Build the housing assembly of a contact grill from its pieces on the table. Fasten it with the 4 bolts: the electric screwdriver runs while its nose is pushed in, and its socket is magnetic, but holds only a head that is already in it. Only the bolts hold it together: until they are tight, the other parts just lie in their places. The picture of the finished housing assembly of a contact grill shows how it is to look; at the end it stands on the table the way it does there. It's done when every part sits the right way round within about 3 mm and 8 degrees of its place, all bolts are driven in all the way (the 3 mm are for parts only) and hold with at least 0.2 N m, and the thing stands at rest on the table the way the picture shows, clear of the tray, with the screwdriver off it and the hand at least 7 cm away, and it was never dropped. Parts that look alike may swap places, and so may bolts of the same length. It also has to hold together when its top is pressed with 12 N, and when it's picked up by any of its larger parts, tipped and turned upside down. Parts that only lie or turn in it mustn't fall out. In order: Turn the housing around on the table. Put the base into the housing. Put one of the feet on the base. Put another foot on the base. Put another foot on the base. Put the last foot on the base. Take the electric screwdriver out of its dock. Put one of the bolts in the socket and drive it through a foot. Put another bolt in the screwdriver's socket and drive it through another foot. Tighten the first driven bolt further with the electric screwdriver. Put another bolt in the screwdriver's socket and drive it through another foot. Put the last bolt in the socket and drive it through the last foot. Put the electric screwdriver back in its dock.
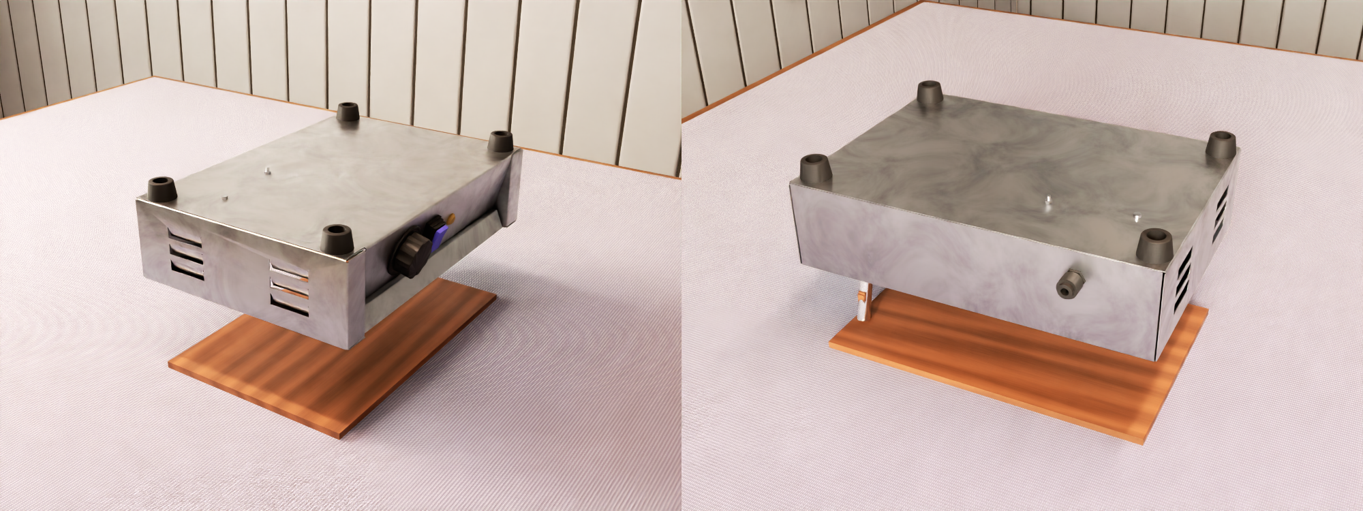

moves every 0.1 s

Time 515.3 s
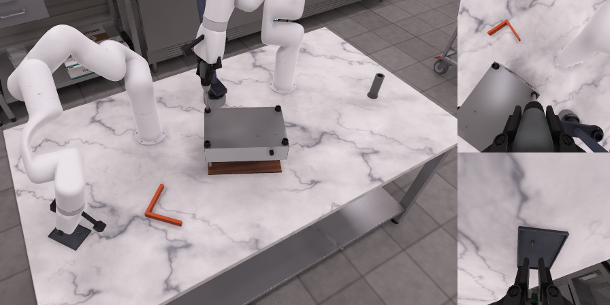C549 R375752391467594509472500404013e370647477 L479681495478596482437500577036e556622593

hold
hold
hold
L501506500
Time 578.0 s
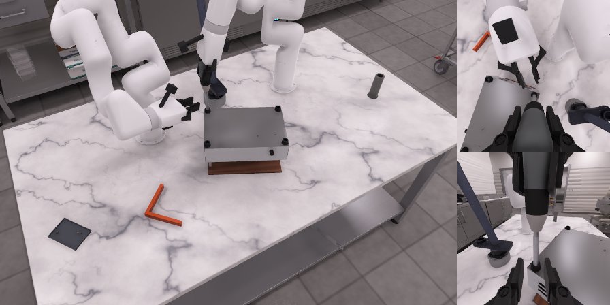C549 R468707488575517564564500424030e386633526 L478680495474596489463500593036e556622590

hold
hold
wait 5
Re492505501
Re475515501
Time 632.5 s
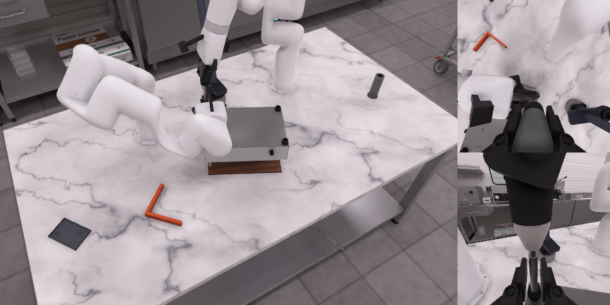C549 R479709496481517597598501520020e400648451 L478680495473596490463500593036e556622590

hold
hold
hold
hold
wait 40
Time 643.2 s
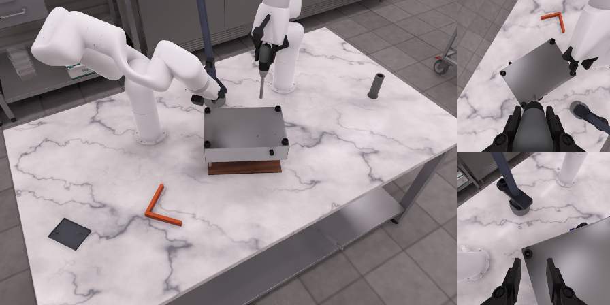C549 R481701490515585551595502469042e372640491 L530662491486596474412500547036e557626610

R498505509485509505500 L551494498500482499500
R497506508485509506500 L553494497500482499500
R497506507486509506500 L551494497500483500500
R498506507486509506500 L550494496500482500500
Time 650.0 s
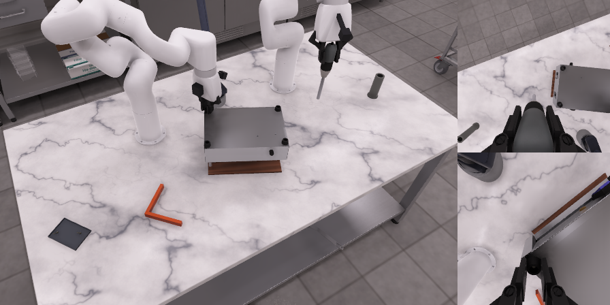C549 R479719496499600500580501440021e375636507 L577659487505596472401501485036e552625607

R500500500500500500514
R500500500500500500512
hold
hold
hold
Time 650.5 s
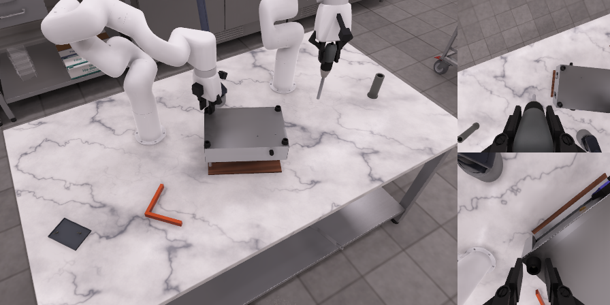C549 R479719496499600500580501440033e375636507 L577659487505596472401501485036e552625607

hold
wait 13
R500500500500501500500
R500500500500502500500
hold
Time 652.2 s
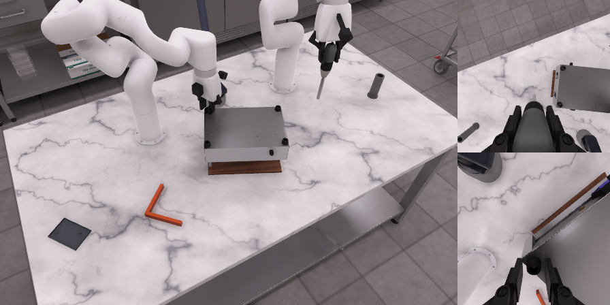C549 R479719496499600500579501439033e375636507 L577659487505596472401501485036e552625607

hold
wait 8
R500500500500500500467
hold
hold
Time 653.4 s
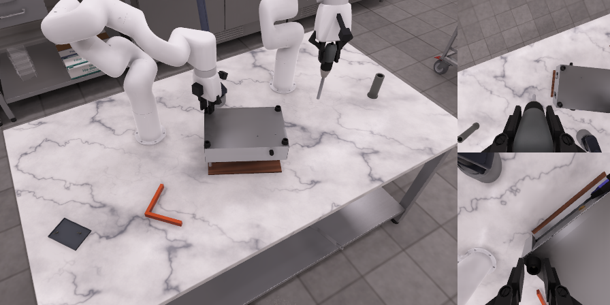C549 R479719496499600500579501439024e375636507 L577659487505596472401501485036e552625607

hold
hold
hold
hold
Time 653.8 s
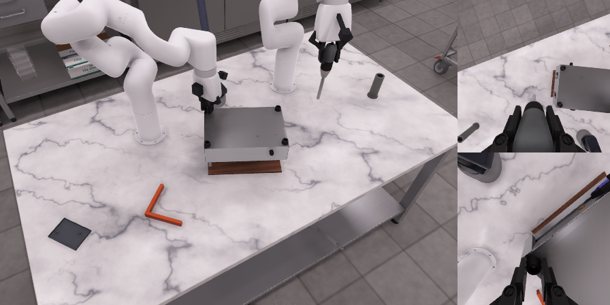C549 R479719496499600500579501439021e375636507 L577659487505596472401501485036e552625607

hold
hold
hold
hold
hold
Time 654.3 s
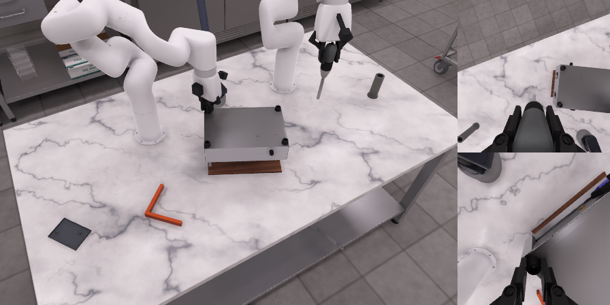C549 R479719496499600500579501439021e375636507 L577659487505596472401501485036e552625607

hold
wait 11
R500500500500497500500
R500500500500493500500
R500500500500501500500
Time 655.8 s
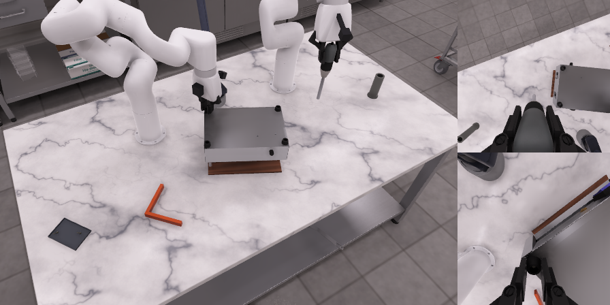C549 R479719496499600500581501442021e375636506 L577659487505596472401501485036e552625607

hold
hold
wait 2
R500500500500501500514
R500500500500501500513
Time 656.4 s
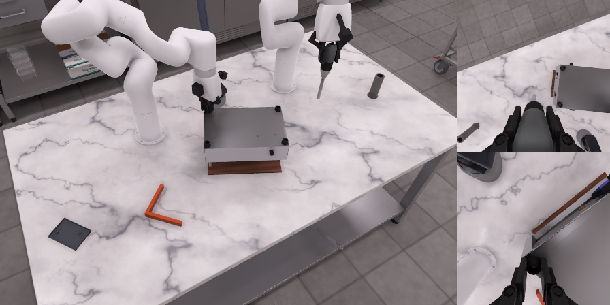C549 R479719496499600500579501439021e375636507 L577659487505596472401501485036e552625607

hold
hold
R500500500500500500500
hold
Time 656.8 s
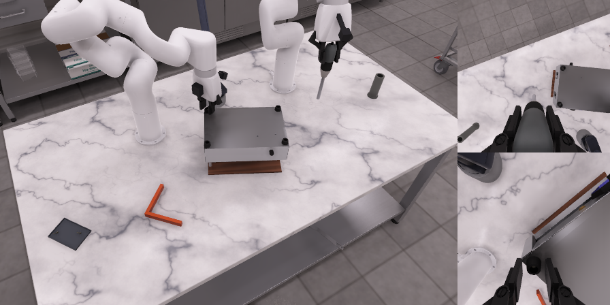C549 R479719496499600500579501439034e375636507 L577659487505596472401501485036e552625607

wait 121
R500500500500500500466
hold
hold
hold
hold
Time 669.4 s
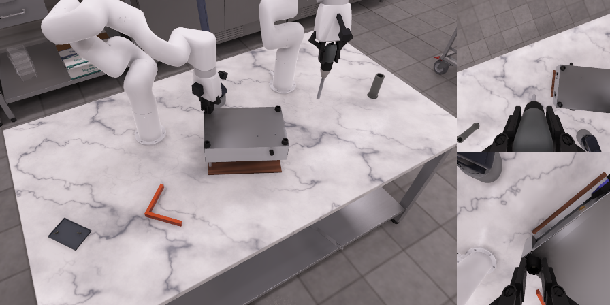C549 R479719496499600500579501439021e375636507 L577659487505596472401501485036e552625607

hold
hold
hold
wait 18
R500500500500499500500
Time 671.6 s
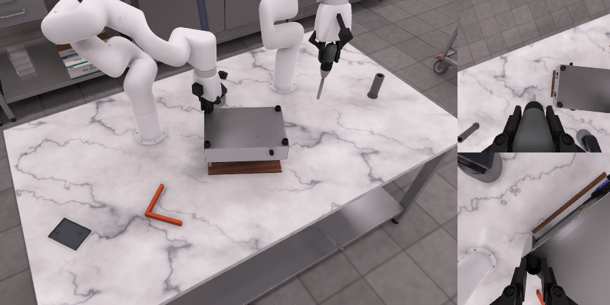C549 R479719496499600500579501439021e375636507 L577659487505596472401501485036e552625607

R500500500500495500500
R500500500500491500500
R500500500500488500500
R500500500500487500500
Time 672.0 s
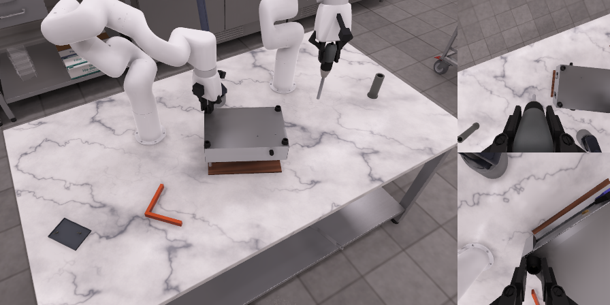C549 R479719496499600500585501447021e375636506 L577659487505596472401501485036e552625607

R500500500500487500500
R500501500500488500500
R500501500500493500500
hold
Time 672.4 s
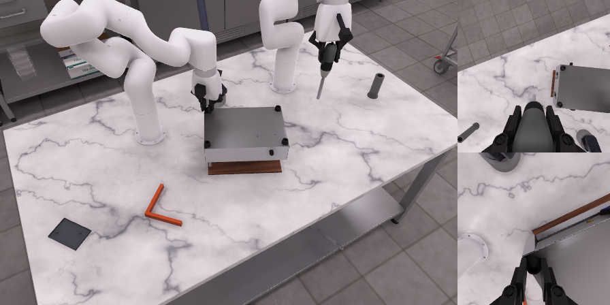C549 R479719496499600500592501460021e375636504 L577659487505596472401501485036e552625607

hold
R500501500500499500500
R500501500500498500500
R500501500500490500500
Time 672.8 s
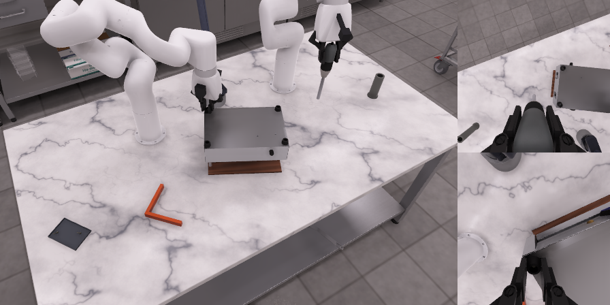C549 R479719496499600500592501461021e375636504 L577659487505596472401501485036e552625607

R500500500500482500500
R499500500500479500500
R499500500500484500500
hold
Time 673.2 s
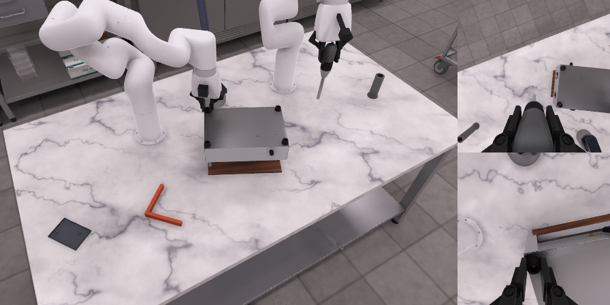C549 R479719496500600500599500485020e374637500 L577659487505596472401501485036e552625607

hold
hold
R499500500500499500500
R500500500500492500500
R500500500500482500500
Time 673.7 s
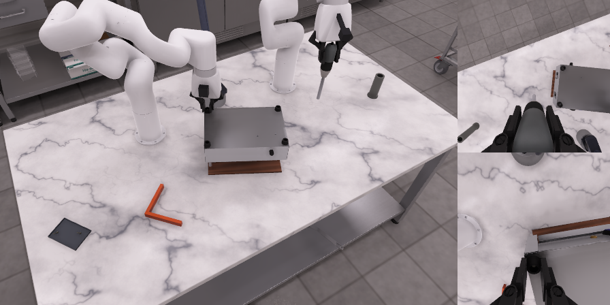C549 R479718496500600500600500490020e374637500 L577659487505596472401501485036e552625607

R500500501501478500500
R500500501501484500500
R500501500500493500500
hold
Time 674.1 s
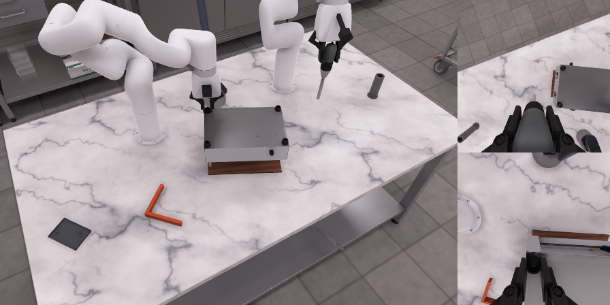C549 R479718496500600500599500512020e374637497 L577659487505596472401501485036e552625607

hold
hold
R500501500500493500500
R500500501500483500500
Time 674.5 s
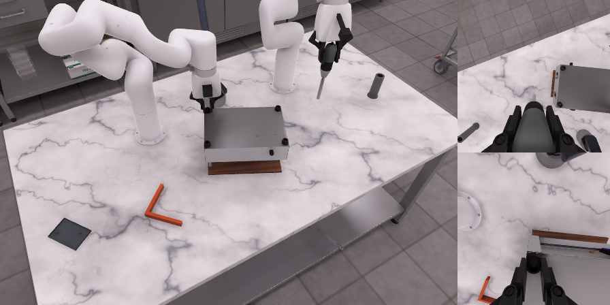C549 R479718496500600500598500519021e374637496 L577659487505596472401501485036e552625607

R499500501500477500500
R499500500500483500500
hold
hold
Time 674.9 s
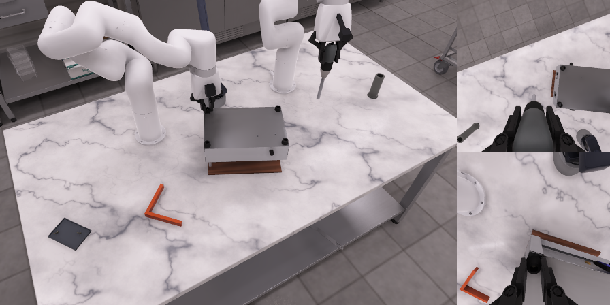C549 R479718496500600500593500537020e374638493 L577659487505596472401501485036e552625607

hold
R500500500500499501500
R500500500500493501500
R500500500500484500500
R499501500500478500500
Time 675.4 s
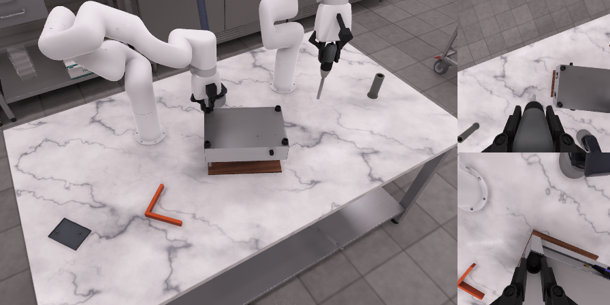C549 R479718496499600500588501547020e374638492 L577659487505596472401501485036e552625607

R499501501500482500500
hold
hold
hold
hold
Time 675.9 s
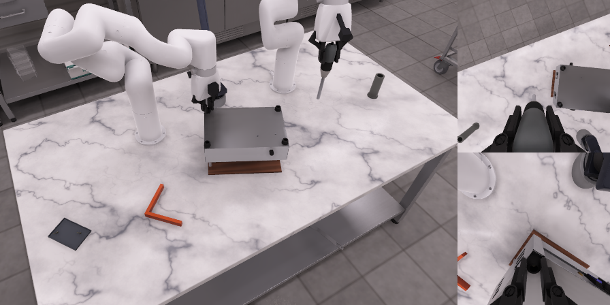C549 R479718496500600500580501560020e374638490 L577659487505596472401501485036e552625607

R499501500501494500500
R500500500501485500500
R500500500500479500500
R500500500500482500500
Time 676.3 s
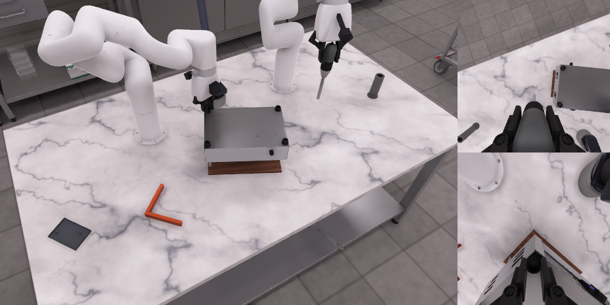C549 R479718496500600500567500574020e374639487 L577659487505596472401501485036e552625607

R500500500500491500500
hold
hold
hold
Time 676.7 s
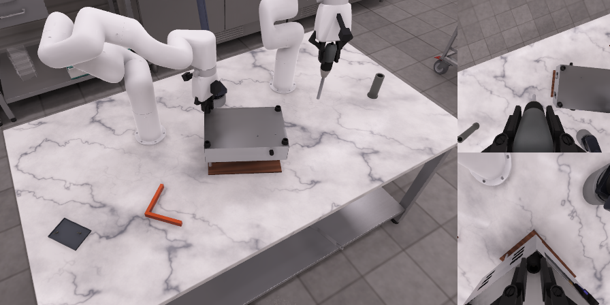C549 R479718496500600500562500579020e374639486 L577659487505596472401501485036e552625607

R500501500500495500500
R500501500500486500500
R500500500500478500500
R500500500500480500500
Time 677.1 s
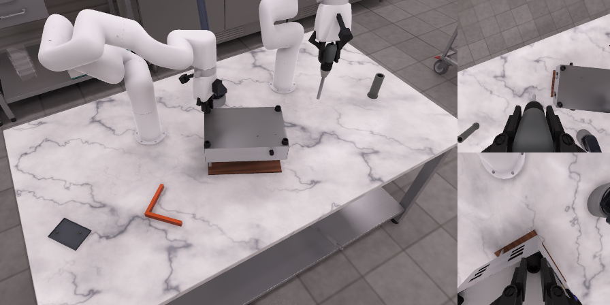C549 R479718496499600500544500590020e374640484 L577659487505596472401501485036e552625607

R500500499500490500500
hold
hold
hold
R500500500500496500500
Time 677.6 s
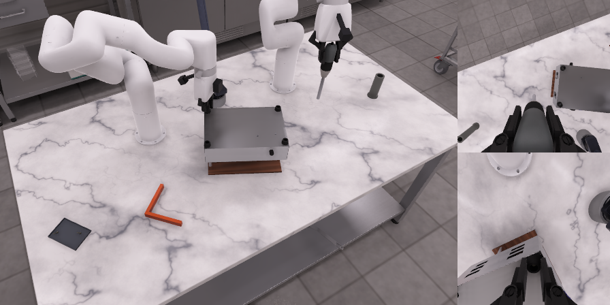C549 R479718496499600500539500592020e375640483 L577659487505596472401501485036e552625607

R500500500500487500500
R500500500500479500500
R500500500500479500500
R500501500500489500500
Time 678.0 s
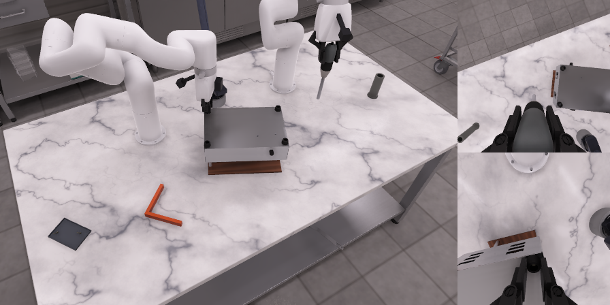C549 R479718496499600500517500599020e375641479 L577659487505596472401501485036e552625607

hold
hold
R500501500500499500500
R500501500500496500500
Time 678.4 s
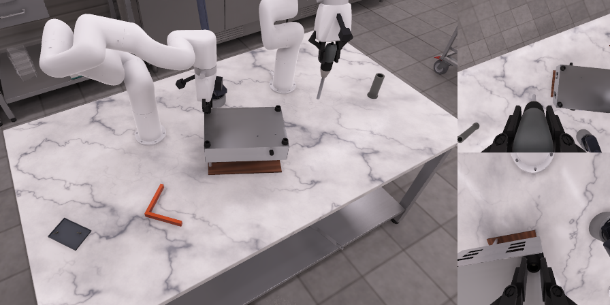C549 R479718496499600500513500599020e375641479 L577659487505596472401501485036e552625607

R500501500500488500500
R499500500500480500500
R499500500500479500500
R499500500500487500500
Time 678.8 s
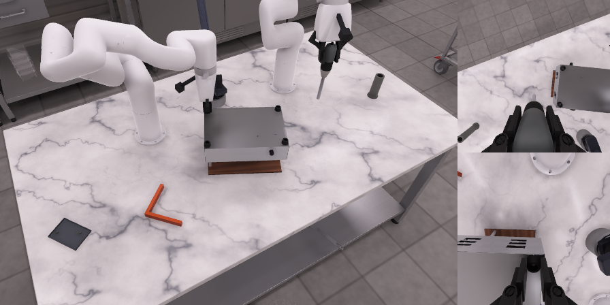C549 R479718496499600500489500599020e375643476 L577659487505596472401501485036e552625607

hold
hold
hold
R500500500500498500500
R500500500500491500500
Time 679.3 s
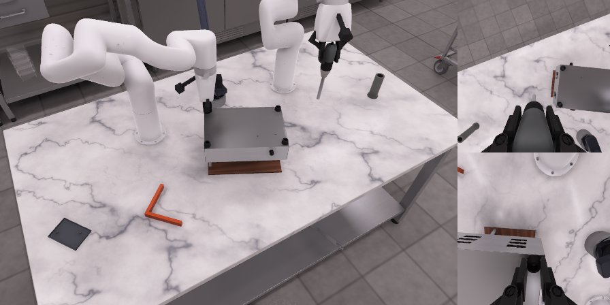C549 R479718496499600500486500599019e375643475 L577659487505596472401501485036e552625607

R500500500500484500500
R500500500500481499500
R500500500500483499500
hold
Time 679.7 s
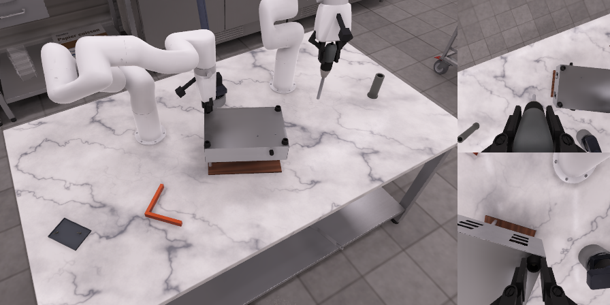C549 R479717496500600499465501593020e378650462 L577659487505596472401501485036e552625607

hold
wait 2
R500500500500500500515
R500500500500500500514
hold
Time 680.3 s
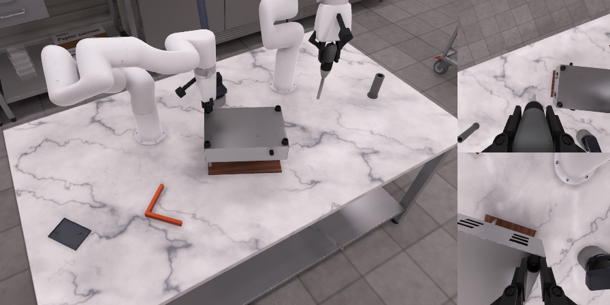C549 R479717496500600499463500593021e379651460 L577659487505596472401501485036e552625607

hold
hold
hold
hold
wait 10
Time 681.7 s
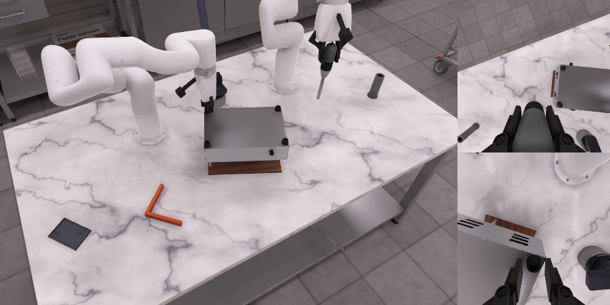C549 R479717496500600499463500593033e379651460 L577659487505596472401501485036e552625607

R500500500500504500500
R500500500500516500500
R500500500500526500500
R500500500500530500500
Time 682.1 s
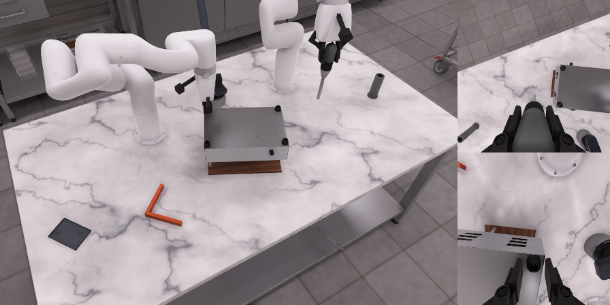C549 R479717496500600499489501599033e377649464 L577659487505596472401501485036e552625607

R500500499500531500500
R500500500500530500500
R500500500500530501500
R500500500500531500500
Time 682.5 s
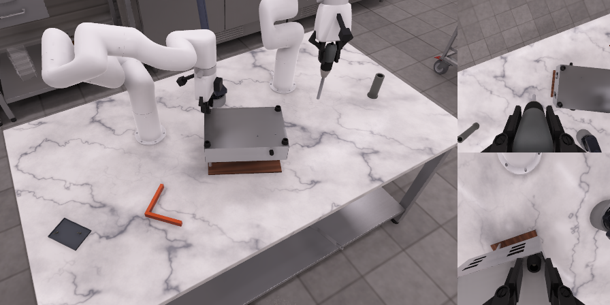C549 R479717496499600499534501594033e376645472 L577659487505596472401501485036e552625607

R500500499500531500500
R499500500500531500500
R500500500500531500500
R500500500500530500500
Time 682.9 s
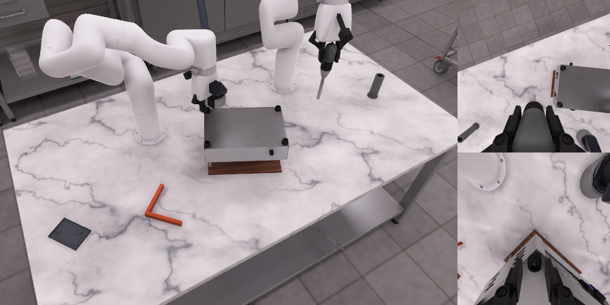C549 R479717496499600499573501568033e375642479 L577659487505596472401501485036e552625607

R500500500500531500500
R500500500500531500500
R500500500500530500500
R500500500500530500500
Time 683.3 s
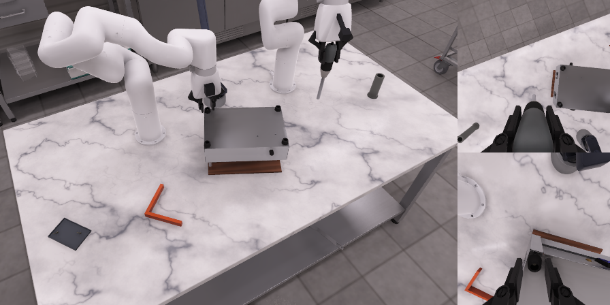C549 R479717496499600499596501528033e374639486 L577659487505596472401501485036e552625607

R500500500500530500500
R500500500500530500500
R500500500500530500500
R500500500500531500500
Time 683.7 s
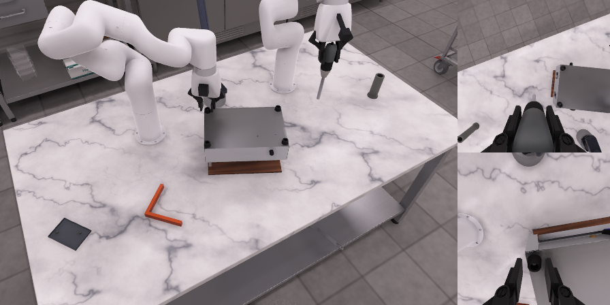C549 R479718496499600500598501482033e374638493 L577659487505596472401501485036e552625607

R500500500500530500500
R501500500500531501500
R501500499500531500500
R500499499500530500500
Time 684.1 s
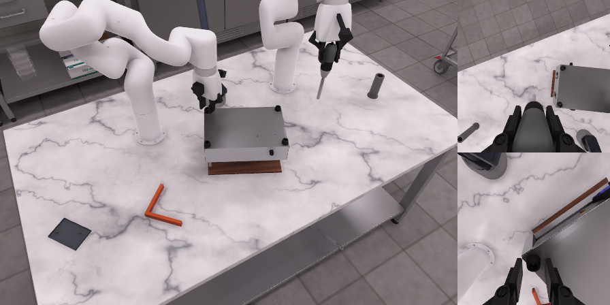C549 R479718496499600500580501439033e375636500 L577659487505596472401501485036e552625607

R500500500500530500500
R501500501500530500500
R500500500500531500500
R500500500500527500500
